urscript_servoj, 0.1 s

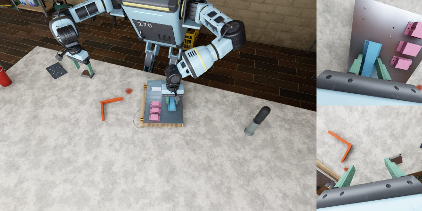R joints 111 41 -72 94 85 -104 60, 546 -234 194, 0 0 -100, -14 -99 -1, 86. L joints 130 45 -122 104 -88 65 -105, 502 257 52, 1 1 -100, 32 -95 -1, 39. Torso joints 386. Base. Camera 1096 419 857, -55 -23 -81, -34 94 -3
servoj([1.9381, 0.7196, -1.2509, 1.6434, 1.4890, -1.8080, 1.0438]) # right
rq_move(55) # right
servoj([2.2661, 0.7840, -2.1350, 1.8110, -1.5414, 1.1313, -1.8373]) # left
rq_move(164) # left
set_torso([0.386])
set_base([0.000, 0.000, 0.0000])

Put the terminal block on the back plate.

servoj([1.8961, 0.7878, -1.2497, 1.7159, 1.4788, -1.7814, 1.0269]) # right
servoj([2.2755, 0.7850, -2.1284, 1.8142, -1.5336, 1.1433, -1.8462]) # left
set_base([0.000, 0.000, 0.0001])
